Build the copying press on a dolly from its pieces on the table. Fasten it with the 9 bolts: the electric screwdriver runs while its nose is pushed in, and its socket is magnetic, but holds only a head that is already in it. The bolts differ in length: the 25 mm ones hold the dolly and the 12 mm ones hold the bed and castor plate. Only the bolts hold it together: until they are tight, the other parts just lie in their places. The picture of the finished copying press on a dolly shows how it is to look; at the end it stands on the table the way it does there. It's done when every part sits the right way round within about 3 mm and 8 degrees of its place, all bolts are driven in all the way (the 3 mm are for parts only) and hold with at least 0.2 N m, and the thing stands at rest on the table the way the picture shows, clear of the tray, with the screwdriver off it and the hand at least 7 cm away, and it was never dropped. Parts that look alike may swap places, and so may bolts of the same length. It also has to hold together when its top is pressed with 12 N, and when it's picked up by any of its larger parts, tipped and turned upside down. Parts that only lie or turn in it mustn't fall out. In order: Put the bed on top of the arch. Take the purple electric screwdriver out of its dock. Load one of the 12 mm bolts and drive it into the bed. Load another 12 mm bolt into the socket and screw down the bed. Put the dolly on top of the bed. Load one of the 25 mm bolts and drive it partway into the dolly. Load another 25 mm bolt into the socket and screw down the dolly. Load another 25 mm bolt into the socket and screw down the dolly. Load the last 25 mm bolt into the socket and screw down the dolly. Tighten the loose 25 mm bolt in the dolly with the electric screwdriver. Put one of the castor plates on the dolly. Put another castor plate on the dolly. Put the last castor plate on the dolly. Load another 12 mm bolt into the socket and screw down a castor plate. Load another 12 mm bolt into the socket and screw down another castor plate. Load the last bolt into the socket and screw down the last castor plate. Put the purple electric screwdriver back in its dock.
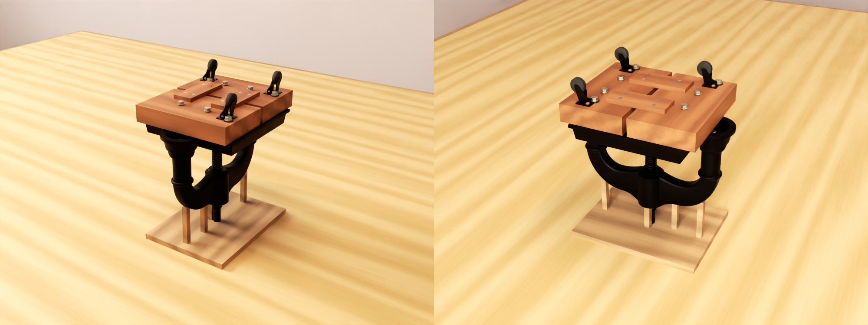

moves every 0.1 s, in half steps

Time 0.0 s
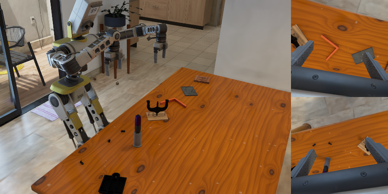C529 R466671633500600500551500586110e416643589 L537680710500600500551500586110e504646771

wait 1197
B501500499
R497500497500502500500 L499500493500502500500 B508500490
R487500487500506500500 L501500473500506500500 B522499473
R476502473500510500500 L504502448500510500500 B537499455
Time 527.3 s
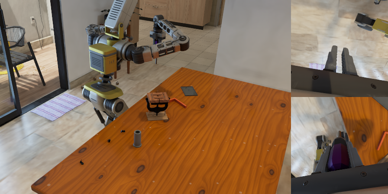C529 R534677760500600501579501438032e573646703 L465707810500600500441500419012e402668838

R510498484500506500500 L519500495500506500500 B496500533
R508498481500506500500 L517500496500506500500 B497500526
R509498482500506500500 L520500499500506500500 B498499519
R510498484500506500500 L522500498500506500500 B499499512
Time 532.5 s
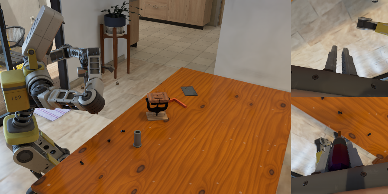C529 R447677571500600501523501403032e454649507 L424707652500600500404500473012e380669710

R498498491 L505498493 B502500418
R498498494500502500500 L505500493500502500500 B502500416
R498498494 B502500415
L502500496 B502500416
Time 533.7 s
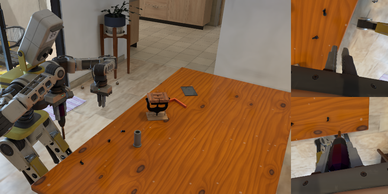C529 R416677516501600501454501411032e378649463 L452707593500600500409500542012e457669664

R510498510500496500500 L500500516500496500500 B501500443
R510498510500496500500 L500500516500496500500 B501500449
R512498511500494500500 L500500516500494500500 B501500454
R515498509500494500500 L500500516500494500500 B501500460
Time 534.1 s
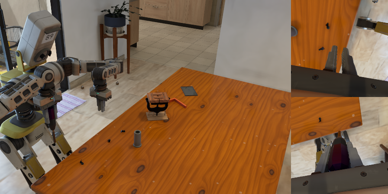C529 R407677510501600501444501417032e361649462 L452707582500600500415500552012e467669651

R515498509500494500500 L501500517500494500500 B501500467
R516498510500494500500 L501500520500494500500 B501500474
R517498512498494501500 L502500522500494500500 B500500481
R517498512500494500500e518490506 L502500522500494500500 B500500488
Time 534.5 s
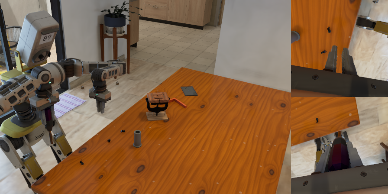C529 R405677509500600500442500418032e355648463 L452707579500600500416500555012e471669646

R516498510500494500500 L501500520500494500500
R518498509500494500500 L501500520500494500500
R515498509 L503500516
R508496506499498498500 L500500510500498500500
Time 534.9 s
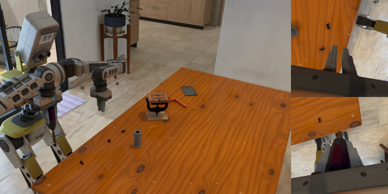C529 R408677510500600500445501417032e358647464 L452707583500600500415500552012e471669650

hold
R500498500
hold
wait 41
L500500500500500500510
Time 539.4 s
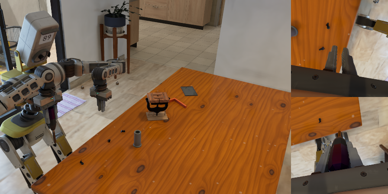C529 R408677510501600500445501417032e358647464 L452707583500600500415500552012e471669650

R492506494e485498497 L501506494502496499500
R483514483e466498494 L503512485503488497500e506494479
R470526467 L503520469507478496500e511486460
R459538453e429528486 L503528453509468495500e513482437
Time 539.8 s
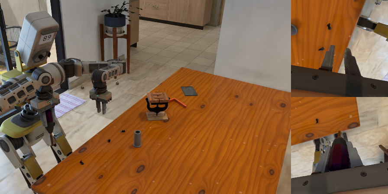C529 R405680507501600500445501417032e352648463 L453709579501600503410500544022e472668646

R451548444 L502538439513458494500e513484415
R449548444 L498546429516450494500
R449548444 L490552425520446496500e499504389
R450546445 L483550426520444499500e491496391
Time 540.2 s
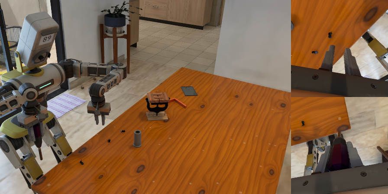C529 R394691494501600500445501417032e333656461 L452719565501599517401499510022e473667624

R459538456 L477548425518444500500
R470528470 L473546424517446502500
R487514485 L469544422518448503500
R496504495 L465540420517450504500
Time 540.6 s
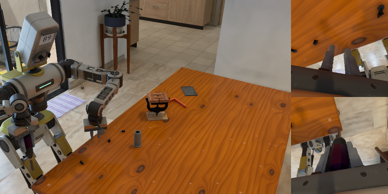C529 R388698487501600500445501417032e322661463 L447729548490595530405500469022e468670602

L461536418514454507500
L459532419512456508500
L461528428511462507500
L468524439508468506500
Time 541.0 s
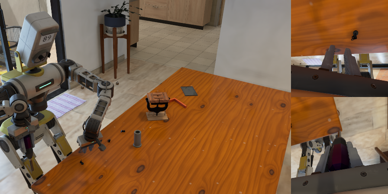C529 R388698487501600500445500417032e322661463 L438736531475591534420500440022e457677584

L476516455504478505500
L486510470501486504500
L493504485500492503500
hold
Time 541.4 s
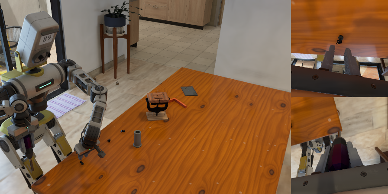C529 R388698487501600500445500417032e322661463 L435739524468589533428500431022e450679577

hold
hold
hold
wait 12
L498504501
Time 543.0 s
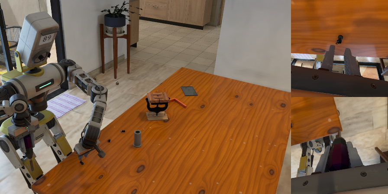C529 R388698487501600500445500417032e322661463 L435739524468589532428499431022e450679578

L497514503
L495526507
L492538512500498500500
L490542510
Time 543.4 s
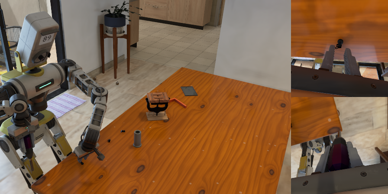C529 R388698487501600500445500417032e322661463 L433745526468589532428499430022e451682579

L492536509
L495526507
L498518504
L500510500500500500478
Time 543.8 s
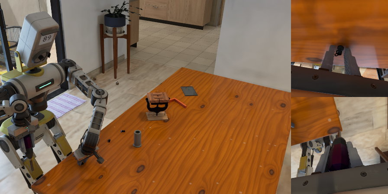C529 R388698487501600500445500417032e322661463 L432750527468589532429500430022e450685580

hold
hold
hold
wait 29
L499500498
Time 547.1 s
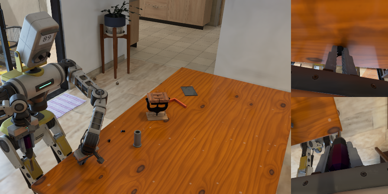C529 R388698487501600500445500417032e322661463 L433750527468589533429500430013e450685579

L499494498
L503482497493502498500
L515466496483506496500
L526458491469514494500
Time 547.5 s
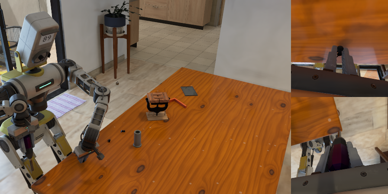C529 R388698487501600500445500417032e322661463 L435745526471592526426495433012e453683582

L535460486455520490500
L540470485442528486500
R498498501 L540478485430534485500
L530486486426536483500
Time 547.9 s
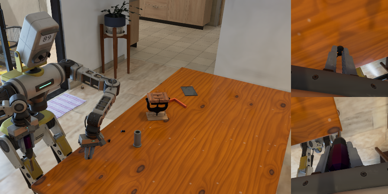C529 R387698487501600500445500417032e322661463 L443739523483598486412478457012e465678598

L515492487425538481500
L498496491425540481500
L484496500427542480500
L472502507428540479500
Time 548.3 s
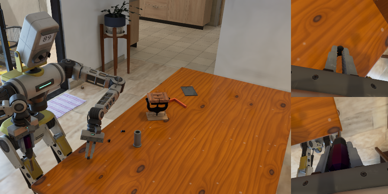C529 R387698487501600500445501417032e322661463 L442738522485579441402480498012e470685621

L462510513429538480500
L458522519438534484500
L462532521450526487500e476542559
L473534517467518491500
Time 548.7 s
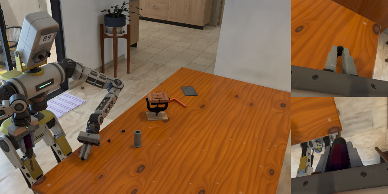C529 R388698487501600500445500417032e322660463 L434743526477551417403497525012e466696638

L485532510483510496500
L494526502494504499500
L499516498
L500506500500500500500
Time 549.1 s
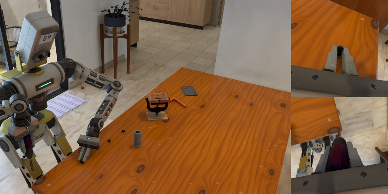C529 R387698487501600500445500417032e321660463 L433747526475547416404500528012e465699639

L501502502500500500515
L501500502500500500508
L502500499500500500508
hold
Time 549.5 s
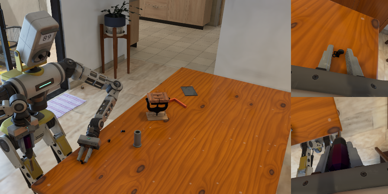C529 R387698487501600500445500417032e321660463 L433747526475547415404500528029e465699639

hold
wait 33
L498496501
L500490503
L501478504
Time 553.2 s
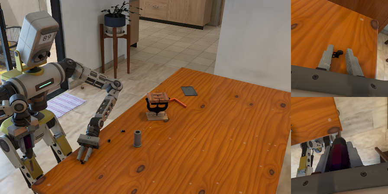C529 R387698487501600500445500417032e321660463 L433746527475547415404500528029e465698639

L500462503
L496446501500502500500
L493434498502508499500
L485436497506514498500
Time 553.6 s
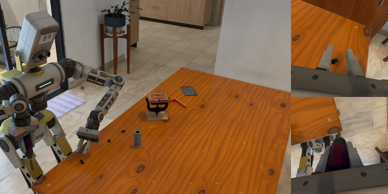C529 R387698487501600500445500417032e321660463 L432734527472548417405500532029e468692640

L477456498507522496500e531414462
L475474498509526498500e526412453
L479480497509528495500e516426453
L479488497512534493500e505472465
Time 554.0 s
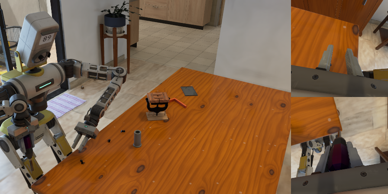C529 R387698487501600500445500417032e322661463 L427728526459555427413501550029e473675631

L474496500514542491500
L470500501512548493500
L477502503513554487488
L485504507513568481500
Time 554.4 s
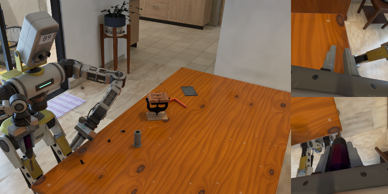C529 R387698487501600500445500417032e322660463 L422728527441565453438501579017e472678623

L500504510515580477500
L519506510512584474500
L539508507508582472500
L551514502503576472500e467474410
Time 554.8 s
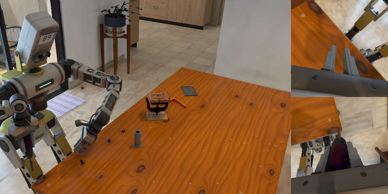C529 R387698487501600500445500417032e322660463 L427730528439579496494500600017e468676604

Re500498500 L554520497500566474500
L549528493499552480500
L536532494500534487500
L522526495499518493500
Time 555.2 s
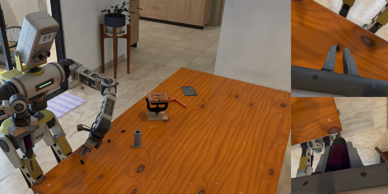C529 R387698487501600500445500417032e321660463 L436735527451586514528500596017e461674591

L510522500499506496500
L503512500
L501504502499500498500
R500498500
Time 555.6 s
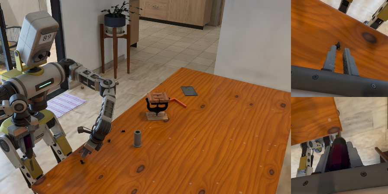C529 R387698487501600500445500417032e321660463 L436737527452586515530500596017e461676590

hold
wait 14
L500502500
L496512501
L490524500
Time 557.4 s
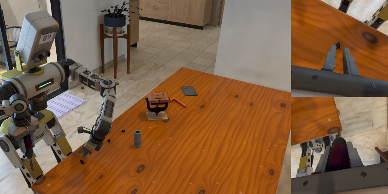C529 R387698487501600500445500417032e321660463 L436738527452587515529500596017e461676590

L486536501
L485540504
L487534503
L491526502
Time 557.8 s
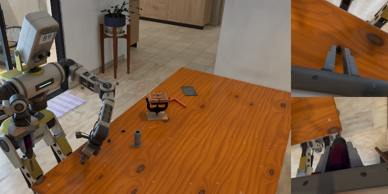C529 R388698487501600500445500417032e321660463 L433746527452586515529500596017e459680589

L496518501
L498510501500500500483
L498504501
hold
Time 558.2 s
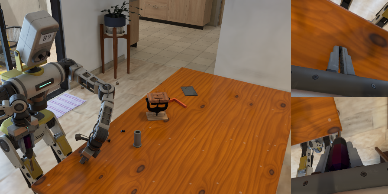C529 R387698487501600500445500417032e321660463 L432749528452586515529500596006e459682589

hold
hold
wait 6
Le497520505
hold
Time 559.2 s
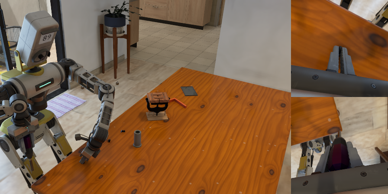C529 R388698487501600500445500417032e321660463 L432749528452586515530500596006e459683590

hold
hold
hold
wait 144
L500494500
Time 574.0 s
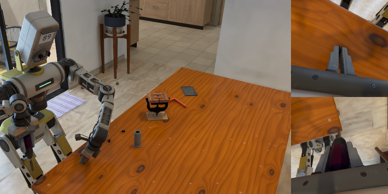C529 R387698487501600500445500417032e321660463 L432749528452586515529500596006e459684590

L500488500500498500500
L504478502500490500500
L510472502500478500500
L518466506500460500500
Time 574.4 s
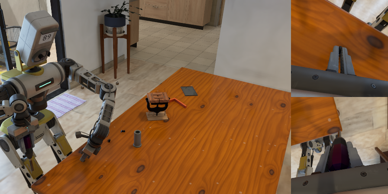C529 R387698487501600500445500417032e321660463 L433744528451587511521500598006e461682593

L529464510501444502500
L544462513500430503500
L557464515498420501500
L571466517500416500500
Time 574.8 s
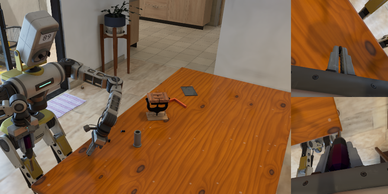C529 R388698487501600500445501417032e321660463 L442737530452586486472500596006e469679610

L583466519501416502500
L591470526501418502500
L595472533500420500500e510468588
L600472539500424500500
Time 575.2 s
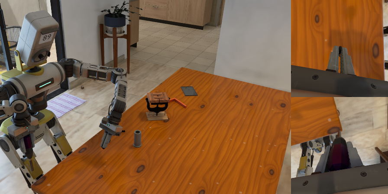C529 R388698487501600500445500417032e321660463 L462730536468586460421500562006e473673629

L601474544500428500500
L599478548500432500500
L594478552499436498500
L593476556500440500500
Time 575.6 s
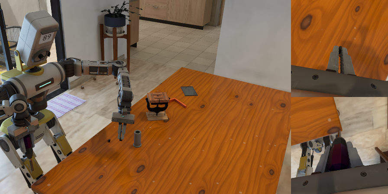C529 R387698487501600500445500417032e321660463 L483725546492586449401500515006e472668644

L588476560500442500500
L586478564500442500500
L583478569500444500500e487480544
L581480576500444500500
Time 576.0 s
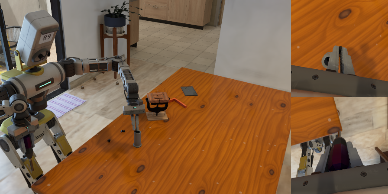C529 R388698487501600500445500417032e321660463 L502719560514586451404499472006e469664654

L580480579500446500500
L577482581500448500500
L574480584502448499500
L568480589502448499500
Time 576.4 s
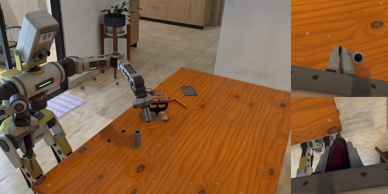C529 R387698487501600500445500417032e321660463 L519715577532586460422499437006e466663662

L564478593500448500500
L559480594500450500500
L556482596500450500500e486488524
Re502504499 L551484600502450499500
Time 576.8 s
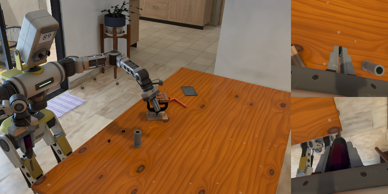C529 R388698487501600500445500417032e321659463 L532711598544586475452499412006e463661669

L548484603502450499500
L544482604500448500500e488494517
L539476600500450500500
L529486592502454499500
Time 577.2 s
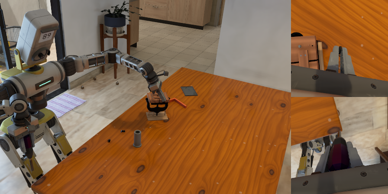C529 R388698487501600500445500417032e321659463 L542707620551586493488499401006e460660672

L525498581502460499500
L517504558500470500500
L511510538500482500500
L505514519500492500500
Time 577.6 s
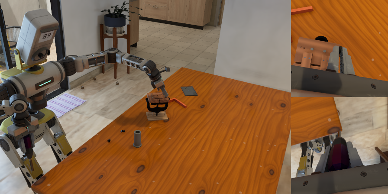C529 R387698487501600500445500417032e321659463 L546707634551586505511499401006e459660674

L501514507
hold
hold
L500500500500498500500
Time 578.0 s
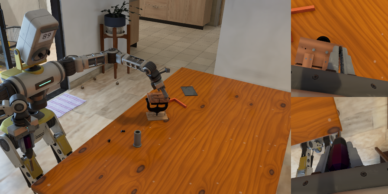C529 R387698487501600500445500417032e321659463 L546709634551586505512499401006e459661674

hold
hold
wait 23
L498504504
L498506507
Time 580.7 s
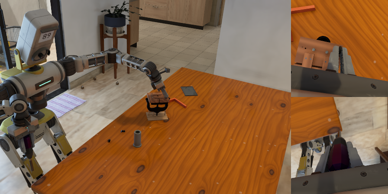C529 R387698487501600500445500417032e321659463 L546709635551586506513499401006e459661674

L498508504
L498508501
L500508500
L501506502
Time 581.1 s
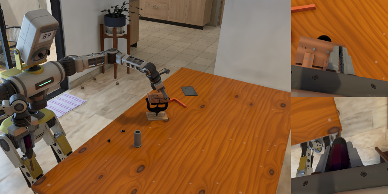C529 R387698487501600500445500417032e321659463 L545711635551586506513499401006e459661674

L501504502
L500504500
L500506500
hold
hold
